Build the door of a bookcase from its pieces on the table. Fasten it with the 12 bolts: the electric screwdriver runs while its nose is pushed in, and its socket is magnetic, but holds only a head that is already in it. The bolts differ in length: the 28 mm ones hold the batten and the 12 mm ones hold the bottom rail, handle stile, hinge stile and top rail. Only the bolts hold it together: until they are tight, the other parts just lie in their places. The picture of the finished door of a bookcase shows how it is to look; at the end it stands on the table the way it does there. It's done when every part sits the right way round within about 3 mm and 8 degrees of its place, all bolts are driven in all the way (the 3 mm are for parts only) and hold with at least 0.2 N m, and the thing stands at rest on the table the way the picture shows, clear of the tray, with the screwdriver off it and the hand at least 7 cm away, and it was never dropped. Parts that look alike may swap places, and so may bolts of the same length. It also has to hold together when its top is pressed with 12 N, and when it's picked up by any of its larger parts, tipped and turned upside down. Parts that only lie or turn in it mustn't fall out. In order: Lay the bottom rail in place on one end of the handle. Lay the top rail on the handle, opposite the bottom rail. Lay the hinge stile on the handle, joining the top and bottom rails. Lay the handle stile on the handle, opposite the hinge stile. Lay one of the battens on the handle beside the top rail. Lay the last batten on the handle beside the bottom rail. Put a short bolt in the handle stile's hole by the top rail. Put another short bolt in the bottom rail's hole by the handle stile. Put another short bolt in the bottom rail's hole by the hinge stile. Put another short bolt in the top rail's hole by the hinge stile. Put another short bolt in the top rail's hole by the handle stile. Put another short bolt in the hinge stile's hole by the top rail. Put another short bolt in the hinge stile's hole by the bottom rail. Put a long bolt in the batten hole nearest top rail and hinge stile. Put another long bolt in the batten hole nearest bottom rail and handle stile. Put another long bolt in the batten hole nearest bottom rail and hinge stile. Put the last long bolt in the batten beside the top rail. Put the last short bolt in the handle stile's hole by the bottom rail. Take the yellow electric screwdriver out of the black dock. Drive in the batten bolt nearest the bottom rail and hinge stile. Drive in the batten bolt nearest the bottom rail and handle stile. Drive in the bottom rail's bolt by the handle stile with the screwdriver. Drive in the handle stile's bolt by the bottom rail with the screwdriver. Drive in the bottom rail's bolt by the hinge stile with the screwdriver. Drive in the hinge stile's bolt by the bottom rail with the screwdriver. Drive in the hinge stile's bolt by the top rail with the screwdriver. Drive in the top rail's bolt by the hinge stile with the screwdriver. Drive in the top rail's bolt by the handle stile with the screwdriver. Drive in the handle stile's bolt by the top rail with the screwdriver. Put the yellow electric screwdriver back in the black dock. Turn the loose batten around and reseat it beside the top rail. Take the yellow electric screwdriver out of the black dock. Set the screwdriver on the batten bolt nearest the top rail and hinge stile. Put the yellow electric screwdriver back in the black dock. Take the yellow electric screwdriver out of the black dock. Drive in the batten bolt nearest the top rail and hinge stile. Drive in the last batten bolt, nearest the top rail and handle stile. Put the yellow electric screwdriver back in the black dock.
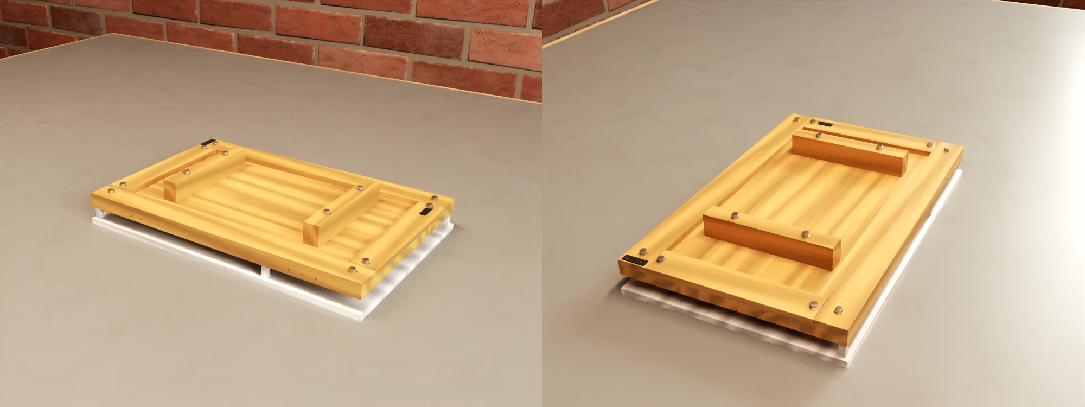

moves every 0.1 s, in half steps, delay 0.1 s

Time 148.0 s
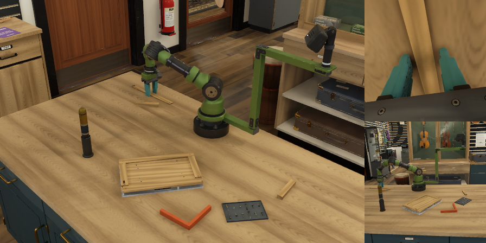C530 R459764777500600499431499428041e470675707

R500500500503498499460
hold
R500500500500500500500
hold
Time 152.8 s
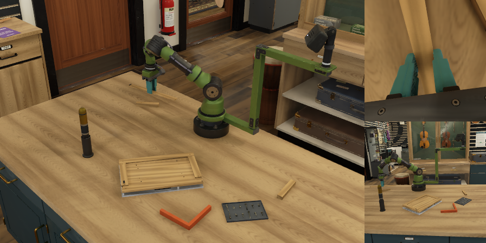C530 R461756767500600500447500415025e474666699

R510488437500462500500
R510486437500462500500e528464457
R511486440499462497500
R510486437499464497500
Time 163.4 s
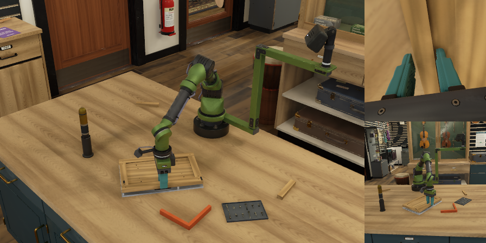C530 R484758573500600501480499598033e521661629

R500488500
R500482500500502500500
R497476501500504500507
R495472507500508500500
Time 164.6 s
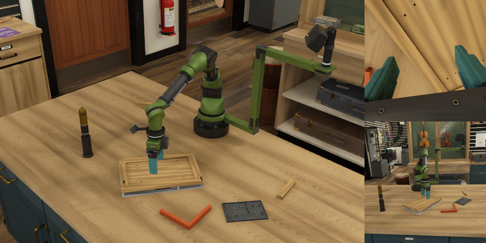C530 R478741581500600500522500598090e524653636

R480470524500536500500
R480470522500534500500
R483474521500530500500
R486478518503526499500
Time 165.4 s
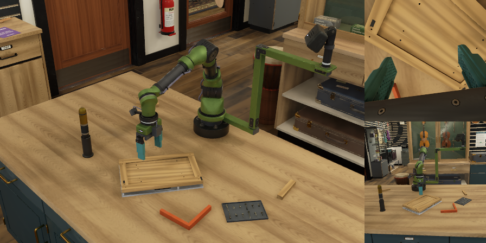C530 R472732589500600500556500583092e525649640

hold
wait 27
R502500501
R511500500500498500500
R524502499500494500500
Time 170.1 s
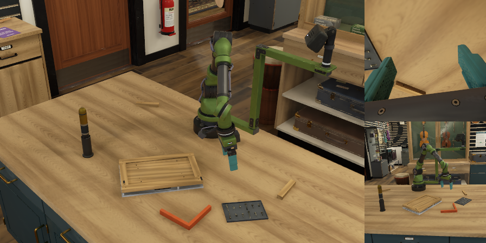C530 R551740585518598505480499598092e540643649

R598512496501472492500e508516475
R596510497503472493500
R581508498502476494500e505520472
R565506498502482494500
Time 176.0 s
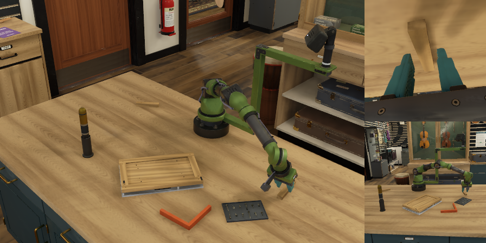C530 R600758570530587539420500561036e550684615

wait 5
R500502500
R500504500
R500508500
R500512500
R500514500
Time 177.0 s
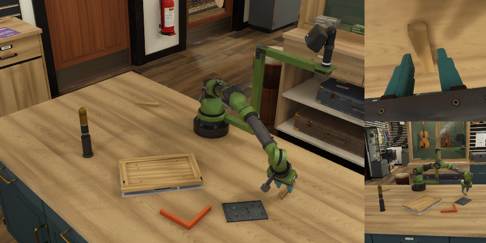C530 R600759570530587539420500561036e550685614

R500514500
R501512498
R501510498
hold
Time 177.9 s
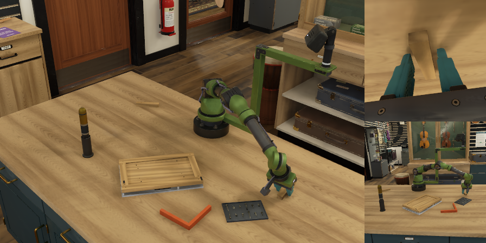C530 R600762570530587539420500561033e550687614

hold
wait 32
R500498500
R500496500
R499490502
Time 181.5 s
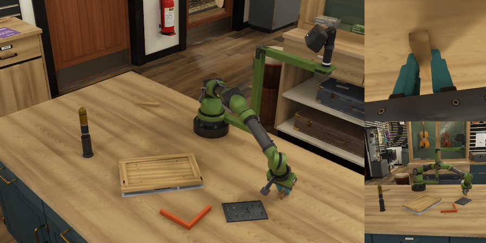C530 R600762570530587539420500561021e550687614

R499482502
R492474503499502502500
R479468504494504504500
R461464506490506509500
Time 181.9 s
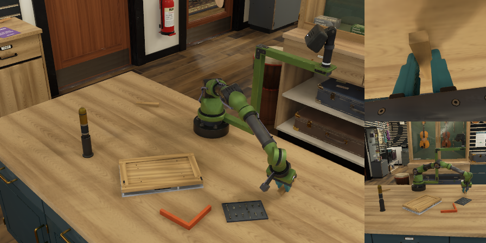C530 R598758571530587538421500561021e549684615

R443462507483508515500
R429462510479512520500
R418462510477514521500
R413462513478514523500
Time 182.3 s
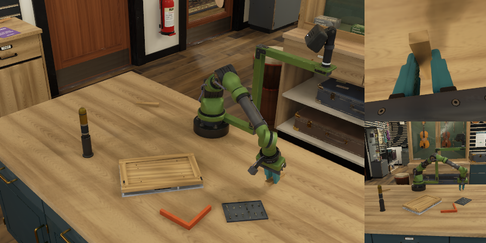C530 R585750573522595524426500567021e543667622

R412464514477512525500
R410466514477512525500
R412468516479514526500
R412472516479514526500
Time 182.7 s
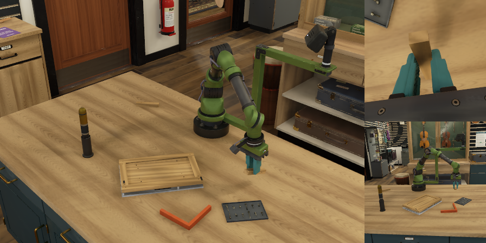C530 R566742576506600505433500574021e539651636

R412476516479514526500
R410476516481514527500
R410478516482514529500
R410480516482514529500
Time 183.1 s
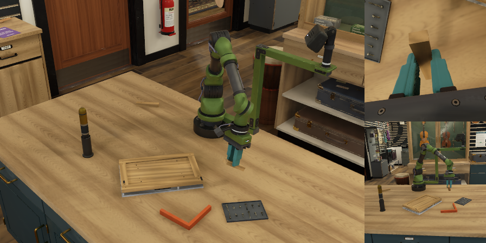C530 R547737579486599490441500581021e538642649

R411480518482514529500
R411478518482514529500
R409478517484514530500
R409480517484514530500
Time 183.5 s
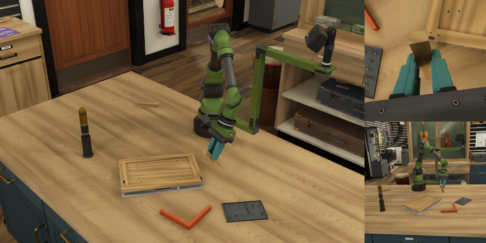C530 R527732583464591479450500587021e538638659

R410482520486514531500
R412486521486514531500
R412490521486514531500
R412492521487514532500
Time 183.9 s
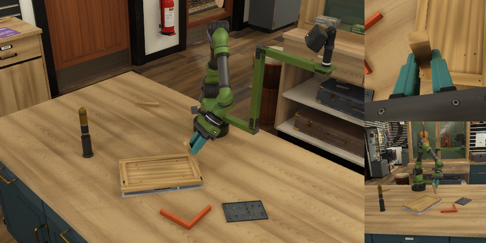C530 R508729587442578475460500592021e538637663

R411494523489514532500
R416498522489514532500
R423504519491512529500
R436512515491510522500
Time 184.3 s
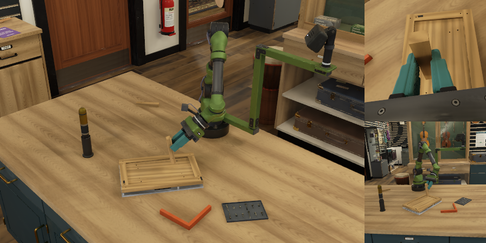C530 R489728592423560476469499595021e538637661

R454520512493508517500
R471524508497506512500
R488526504
R497522503
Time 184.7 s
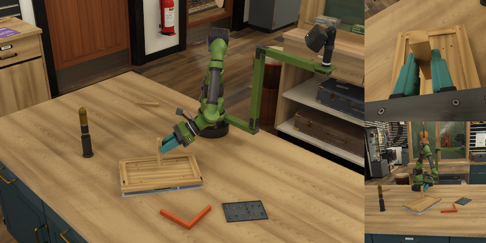C530 R480732594416550478475499597021e538641653

hold
R500504500
hold
hold
hold
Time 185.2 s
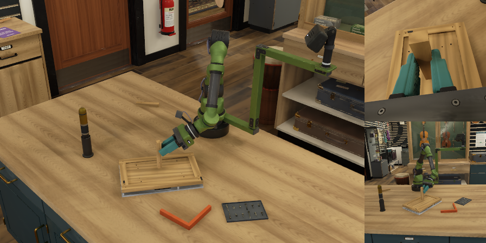C530 R480735594416550478475499597021e538642650

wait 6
R500504500
R500508500
R500514500
R501518498
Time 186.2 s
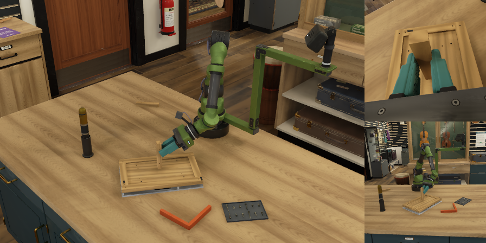C530 R480736594416550478475499597021e538642649

R499518497
R498516499
R500510500
R502506501
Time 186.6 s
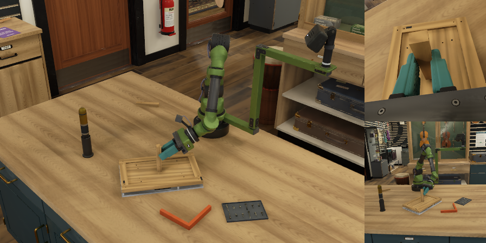C530 R480739594416550478475499597021e538644646

hold
R500502500
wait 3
R500502500498500499516
hold
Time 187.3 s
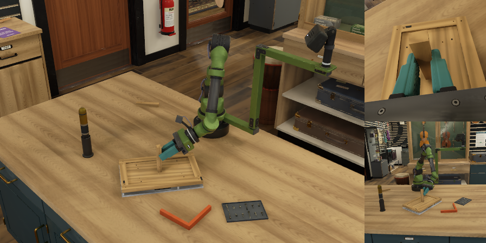C530 R480740594416550478475499597021e538645646

hold
hold
hold
hold
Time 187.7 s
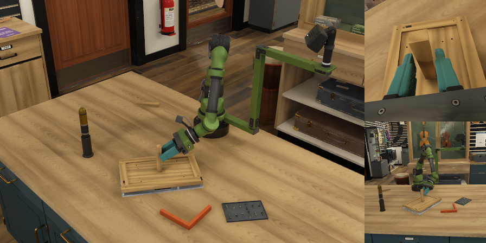C530 R480740594416550478475500597037e538645646

hold
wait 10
R506500502
R512498503
R521494506
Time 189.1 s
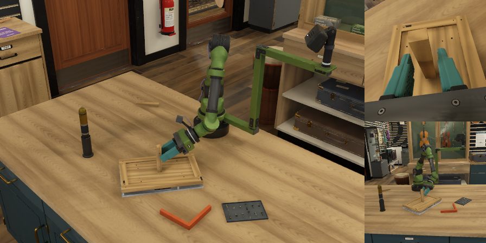C530 R481740594416550478475500597037e538645646

R527490509
R531484508502504501500
R532476506501508498500e501490520
R521466502501516498500
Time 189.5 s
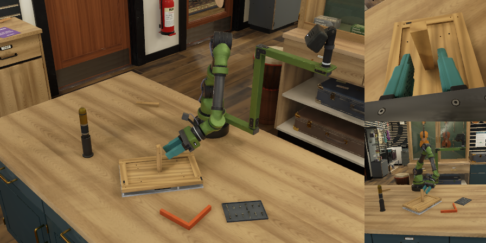C530 R487737596416550480476500597037e540643648

R507456499501524498503
R500450496500530496500
R494448493500534494500
R490452494501538492500
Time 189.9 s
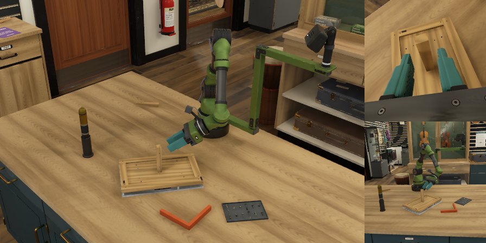C530 R489727595415552495495500600037e540641652

R490460494500538494494
R490470492498536495500
R491478490498536495500
R491486490498538495500
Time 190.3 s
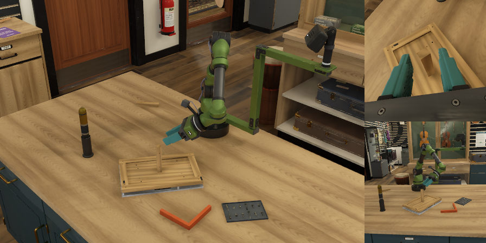C530 R487719594420557518522500597036e539643648

R493494491498538495500
R494498489498536495500
R494500489498536495500
R493502491498536495500
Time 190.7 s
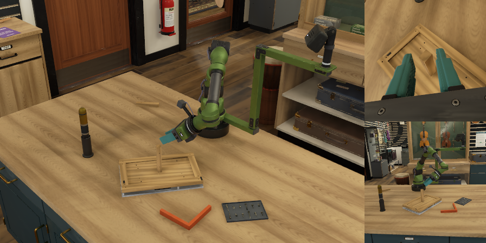C530 R485718591430560539549500587033e538649640

R494506489496536494497
R494510489495538496500
R496514490495538496500
R496524490495536496507
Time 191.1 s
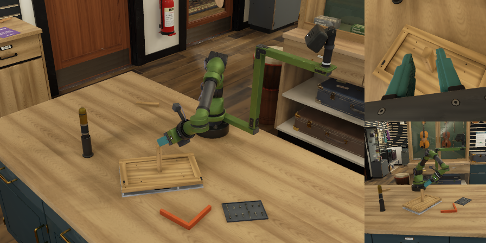C530 R484720589446564555571500570031e535657630

R494534487495536496500
R494544487495536496500
R497552486494536498500
R496556490494534498500
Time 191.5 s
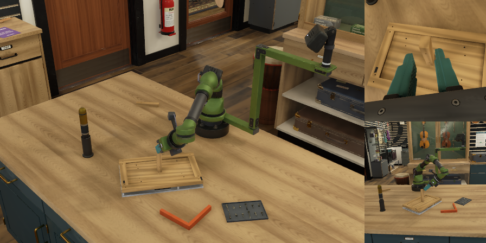C530 R483727586465568564588500548030e529668622

R494556493494532498500
R494552500496526499500
R493546506496518499500
R493534512498510499500
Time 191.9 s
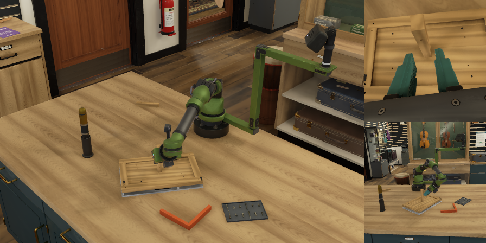C530 R482739586480570568596500528030e523680616

R496524516
R498512510
hold
hold
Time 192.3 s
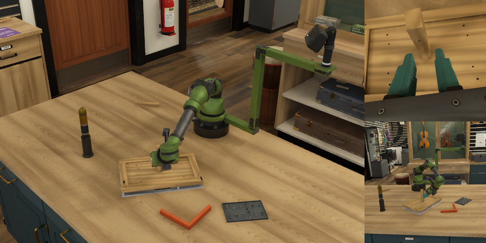C530 R481743588482571569597500526030e521680617

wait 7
R499502502
R499504502
R499506504
R497508507
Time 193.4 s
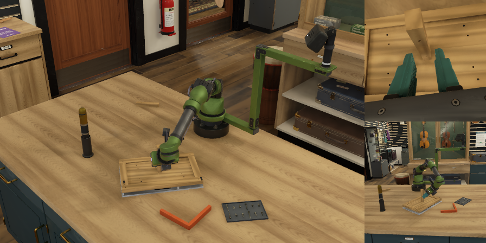C530 R481744588482571568597500526030e521680617

R498508510
R497510512
R497512512
R497514512
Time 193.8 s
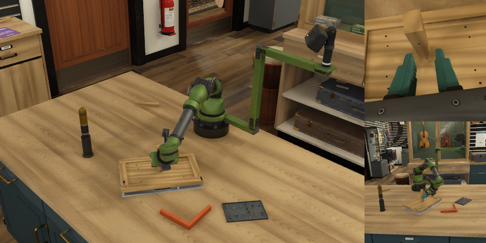C530 R481746590482571568597500526030e521678617

R498512510
R496508509
R498504506
hold
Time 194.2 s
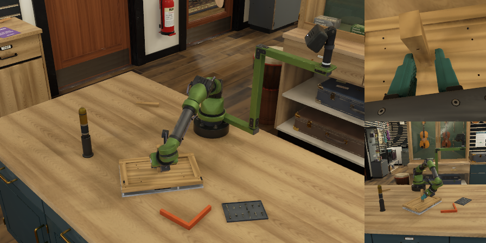C530 R480748592482571569597500526030e520677618

hold
R500500500500500500470
hold
hold
hold
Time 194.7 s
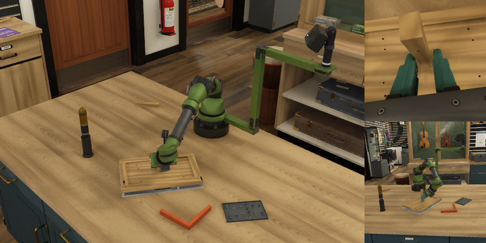C530 R480748593482571569597500526019e520677618

hold
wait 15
R500500500498500499500
R498496499496500499500
R497494501492500499500
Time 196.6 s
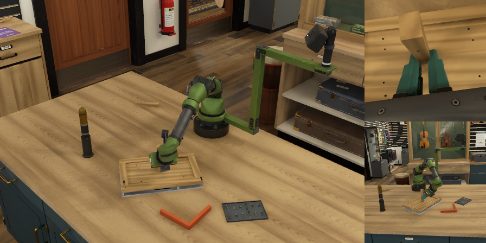C530 R480748593482571568597500526015e520677618

R497490503484502496500
R495484502477502493500
R491480501471502493500
R488478502467502491500
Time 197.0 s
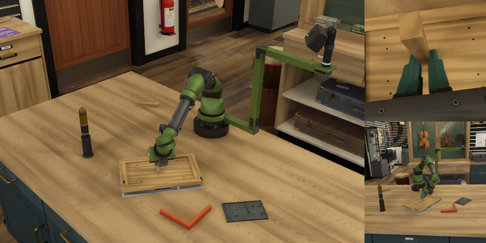C530 R479746593485580558597500525015e519670623

R488480502463502490500
R491484501462502491500
R491486501464502492500
R490490503464502492500
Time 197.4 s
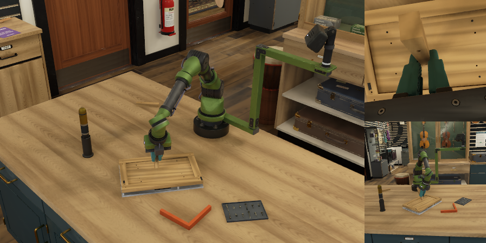C530 R477742593492594534597500524015e516657634

R490492503465502490500
R491494501465502490500
R491496501465500490500
R491496501464500492500
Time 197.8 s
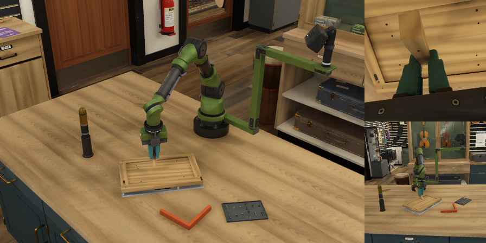C530 R475740594499600509597499522015e514649645

R491496501464502492500
R491496501464502492500
R488498502464502492500
R488502502464502492500
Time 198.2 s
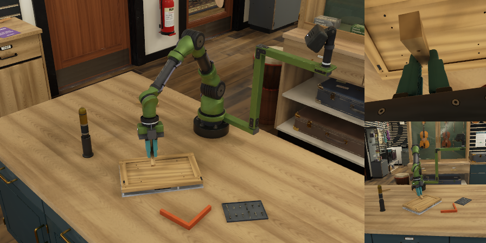C530 R473740594504598482598500521015e512644655

R490504503464502492500
R491506501464502492500
R489510500464500492500
R490514503464500492500
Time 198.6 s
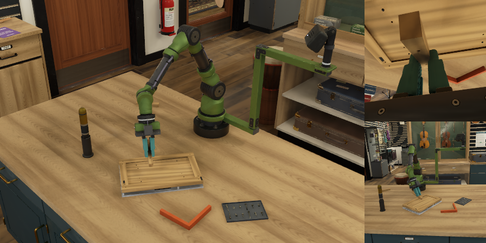C530 R470741594509590457598500520015e508642664

R490514503464502492500
R490514503468502494500
R490512503474502494500
R493510501478502496500
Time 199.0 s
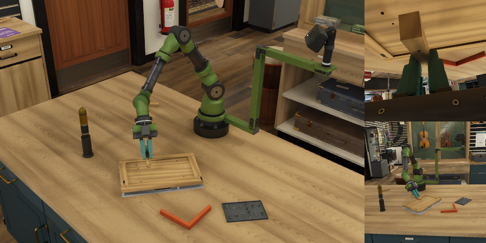C530 R468744595513576436598500519015e499644671

hold
hold
hold
hold
